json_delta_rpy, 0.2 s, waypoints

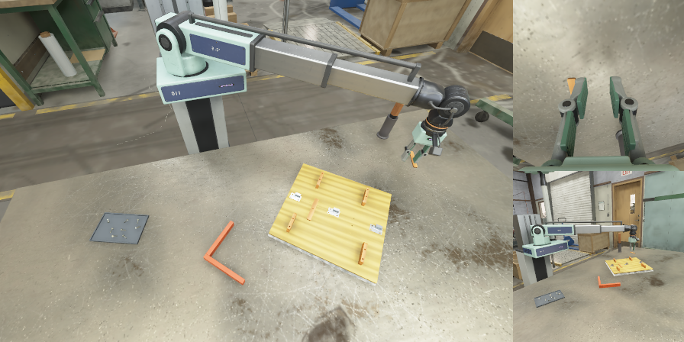R 630 701 60, 0 -1 -100, -49 -87 1, 28. Base. Camera 1029 27 670, -61 16 -77, 26 96 -1

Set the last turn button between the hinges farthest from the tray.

{"arm": {"position": {"x": -17.4, "y": 51.8, "z": -11.0}, "rotation": {"roll": 0.0, "pitch": 0.0, "yaw": 2.5}}}
